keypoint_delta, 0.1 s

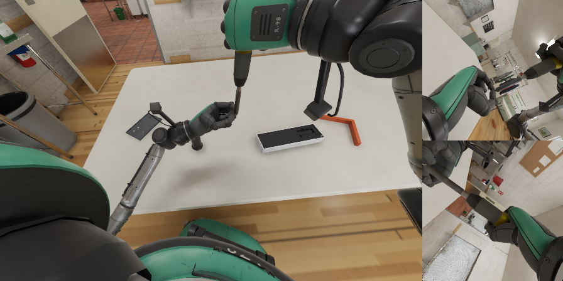R 51 86 328, 0 10 99, -100 8 -1, 0, tips 36 65 102, 19 35 71, 5 34 70, -9 31 66, -22 30 63. L 57 262 265, 87 -27 -40, -42 1 -91, 0, tips 18 -39 106, 19 -52 108, 7 -44 70, -10 -41 63, -21 -39 57. Base. Head 20 46. Camera 498, -4 81 58, 100 5 0

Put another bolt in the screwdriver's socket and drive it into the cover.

R500501500500501501500501501t498505497i502509486m500511488r499512486l499508482 L500500500t500498499i500501499m500500500r500500500l500500500 B500500500
